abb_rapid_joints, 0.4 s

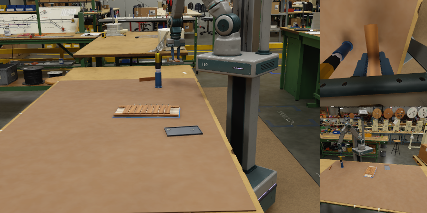R joints 83 34 -20 124 25 26 7, -11 -408 178, 0 -1 -100, -78 63 0, 24. Torso joints 611. Base. Camera 1824 1027 547, -73 -62 -28, -65 76 -2
MoveAbsJ [82.9,33.6,-19.9,123.5,24.8,26.5,6.7], vmax, fine, tool0;
g_MoveTo 24.4;
Set_torso [611.3];
Set_base [0.0,0.0,0.0];

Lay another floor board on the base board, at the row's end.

MoveAbsJ [70.6,21.6,-24.2,126.0,14.7,35.2,10.1], vmax, fine, tool0;
g_MoveTo 20.2;
